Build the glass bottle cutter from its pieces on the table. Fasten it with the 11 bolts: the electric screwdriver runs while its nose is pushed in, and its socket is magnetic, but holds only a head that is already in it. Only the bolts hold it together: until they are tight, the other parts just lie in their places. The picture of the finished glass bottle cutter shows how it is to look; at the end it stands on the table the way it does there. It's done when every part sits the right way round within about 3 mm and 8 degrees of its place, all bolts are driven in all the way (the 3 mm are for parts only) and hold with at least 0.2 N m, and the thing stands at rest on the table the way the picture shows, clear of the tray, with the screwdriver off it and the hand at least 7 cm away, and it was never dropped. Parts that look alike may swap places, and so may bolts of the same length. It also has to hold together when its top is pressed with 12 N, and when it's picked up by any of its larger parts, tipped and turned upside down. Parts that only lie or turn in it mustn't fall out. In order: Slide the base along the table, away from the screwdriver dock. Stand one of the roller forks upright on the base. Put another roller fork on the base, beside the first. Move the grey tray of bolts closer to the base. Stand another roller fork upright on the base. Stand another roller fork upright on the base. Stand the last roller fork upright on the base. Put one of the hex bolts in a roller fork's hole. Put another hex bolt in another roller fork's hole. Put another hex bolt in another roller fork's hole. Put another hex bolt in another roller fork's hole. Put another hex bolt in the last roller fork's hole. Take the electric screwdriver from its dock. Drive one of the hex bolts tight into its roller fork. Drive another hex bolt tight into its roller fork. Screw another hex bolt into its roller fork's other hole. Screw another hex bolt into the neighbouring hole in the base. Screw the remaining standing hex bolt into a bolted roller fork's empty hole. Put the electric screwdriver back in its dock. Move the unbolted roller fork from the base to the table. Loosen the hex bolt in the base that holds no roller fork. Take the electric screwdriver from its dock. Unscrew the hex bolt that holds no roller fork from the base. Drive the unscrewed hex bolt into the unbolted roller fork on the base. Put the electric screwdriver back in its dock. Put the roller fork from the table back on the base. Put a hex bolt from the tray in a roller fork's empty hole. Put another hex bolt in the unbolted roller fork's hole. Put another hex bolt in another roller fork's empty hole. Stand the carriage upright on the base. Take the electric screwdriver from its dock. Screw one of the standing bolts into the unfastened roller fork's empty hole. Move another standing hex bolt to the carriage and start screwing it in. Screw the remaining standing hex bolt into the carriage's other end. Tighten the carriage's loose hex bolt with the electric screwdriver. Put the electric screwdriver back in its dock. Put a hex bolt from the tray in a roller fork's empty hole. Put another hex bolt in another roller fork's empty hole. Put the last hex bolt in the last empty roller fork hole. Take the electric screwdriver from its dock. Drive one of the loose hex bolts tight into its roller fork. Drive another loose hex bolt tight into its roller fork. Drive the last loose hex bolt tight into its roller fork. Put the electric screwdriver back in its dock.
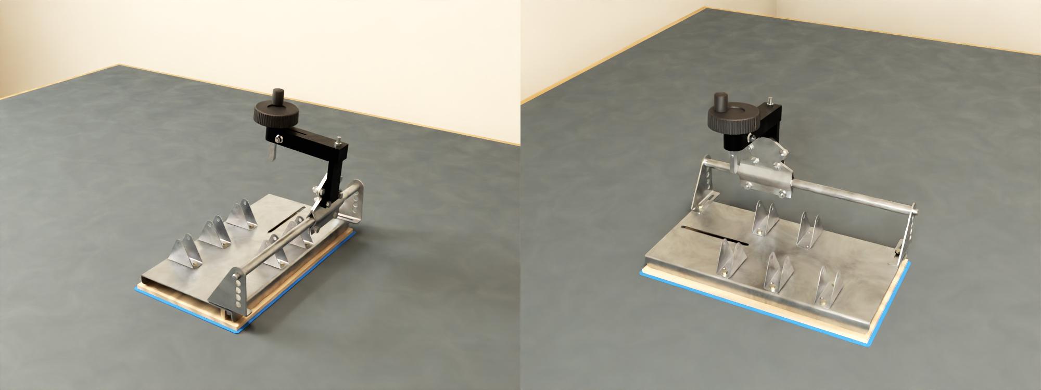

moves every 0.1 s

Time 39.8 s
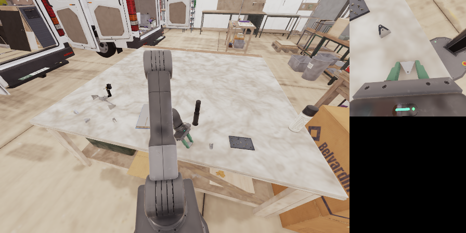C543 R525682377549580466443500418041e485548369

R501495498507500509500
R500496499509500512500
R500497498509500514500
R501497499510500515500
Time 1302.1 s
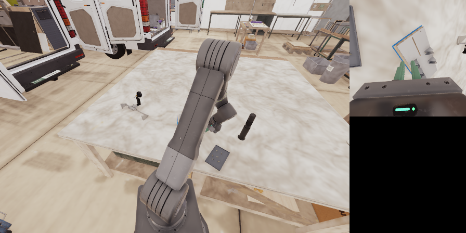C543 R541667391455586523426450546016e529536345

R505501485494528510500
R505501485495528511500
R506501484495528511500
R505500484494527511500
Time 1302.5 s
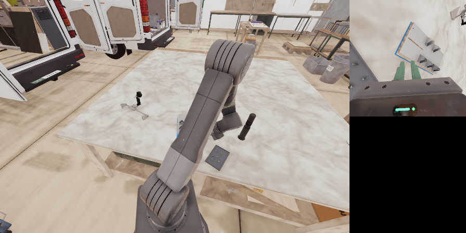C543 R544668385454582535460446574016e535536340

R504500484494527511500
R504502484494527512500
R506503484495527512500
R507503485495526512500
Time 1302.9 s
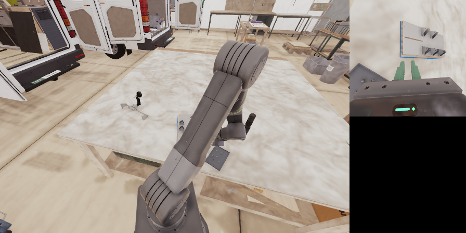C543 R546669378457577547503449586016e540536335

R507503485495526512500
R507504485495526512500
R507505485495526513500
R507506485496526513500
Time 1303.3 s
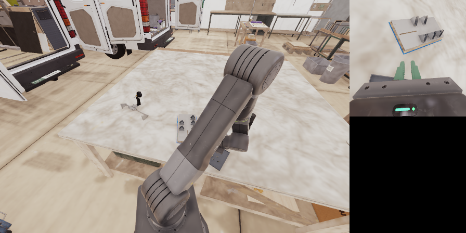C543 R549671372463573557544460580016e546537330

R507506485496526513500
R507506485496526513500
R507506486497525513500
R506506486497525514500
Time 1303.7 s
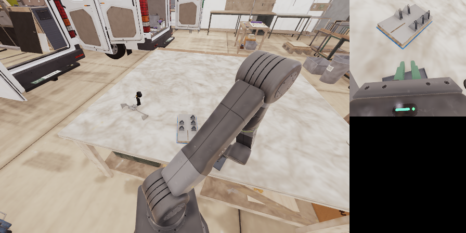C543 R553673366472570566578476558016e553539324

R506506485497525514500
R505507485498524513500
R506508487498522512500
R505509489499518510500
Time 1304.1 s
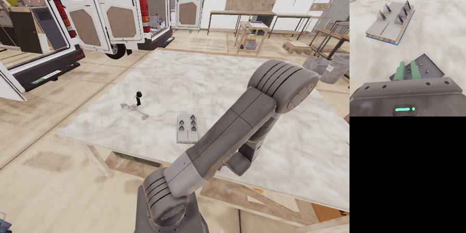C543 R555677360483568572596494528016e559542319

R504510492500513507500
R502508496500507504500
R500506498
R500503499500501500500
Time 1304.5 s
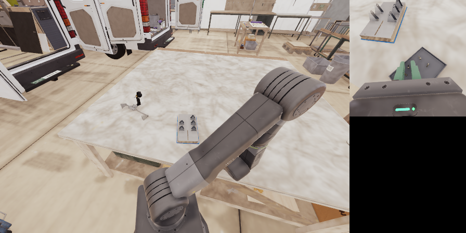C543 R556680359486567573598499520016e564546317

hold
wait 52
R499500500500500500495
R499502501500499500500
R499505501500498500500
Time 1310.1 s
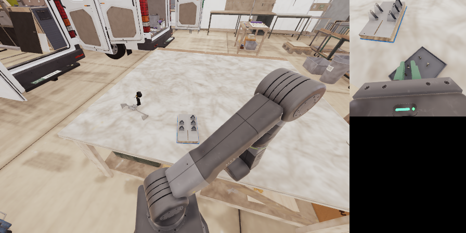C543 R556681359485567573598500520016e565547317

R499507500500498500505
R499506500
R499504500
hold
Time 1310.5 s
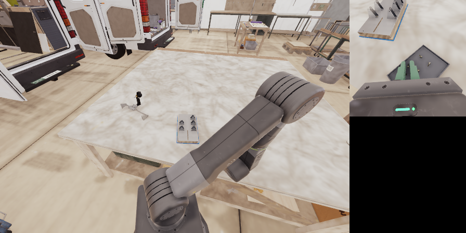C543 R556683359484567573598500521011e567549318

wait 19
R499500500500500500497
hold
hold
R499500500500500500507
R499500500499500500497
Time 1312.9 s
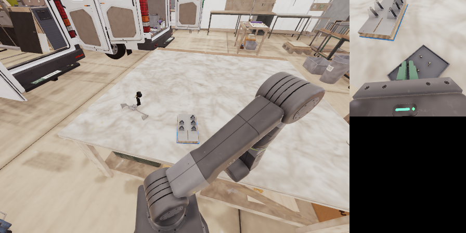C543 R556683359484567573598500521007e567549318

hold
hold
hold
hold
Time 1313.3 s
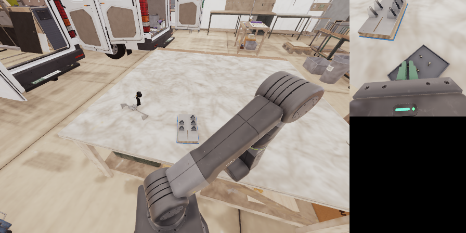C543 R556683359484567572598500521006e567549318

hold
hold
R499500500500500499507
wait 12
R499499500
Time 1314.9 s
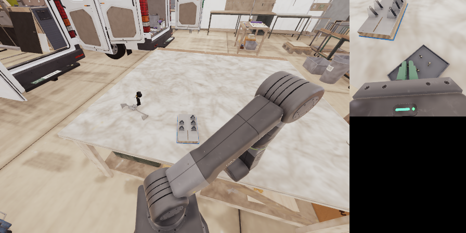C543 R556683359485567573598499521006e567549318

R500496500
R500491501501498499500
R499487502502495497500
R498486504503492494500
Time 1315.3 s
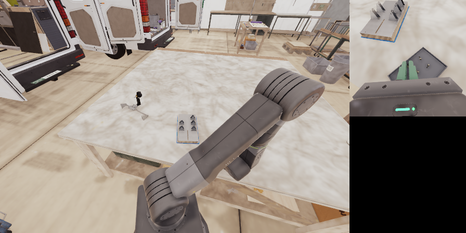C543 R556680359484567573597497524006e564546318

R496488507504488491500
R495491509506484488500
R495494511507481486500
R496495511508480486500
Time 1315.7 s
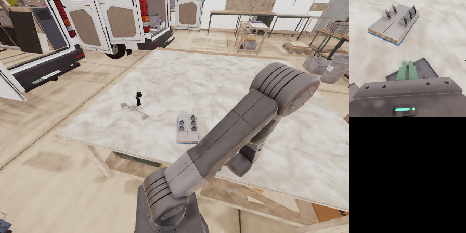C543 R555676363478564574587479544006e561544319

R496495511508480486500
R496494511508480485500
R495494511509480485500
R495494511509480486500
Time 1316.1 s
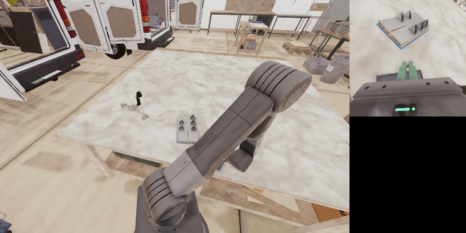C543 R553674368470561573564456563006e560544323

R496494511509481487500
R496494511509481486500
R496494511510481486500
R495494511510480486500
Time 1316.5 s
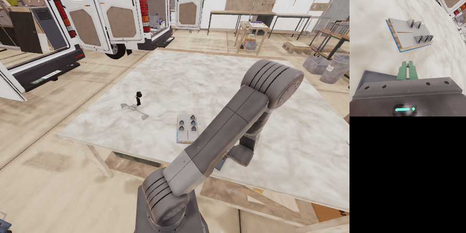C543 R552671372461558572533436570006e558544326

R494495511510480487500
R494496511511481487500
R496497511511481487500
R497497511511481487500
